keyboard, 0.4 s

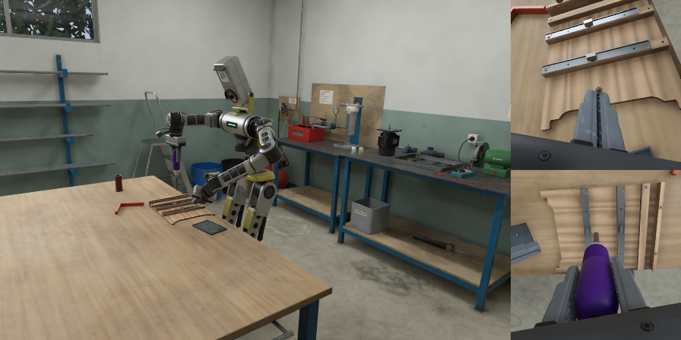R -394 416 1799, -1 100 -1, -71 0 70, 34. L -282 608 1699, -54 62 58, 84 42 34, 2. Base. Camera 708, 1 25 97, 100 -3 0

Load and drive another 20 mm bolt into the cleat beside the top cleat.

R> d50 f3 s18 x10 L> a22 r1 w41 i29 q10 j1 x2
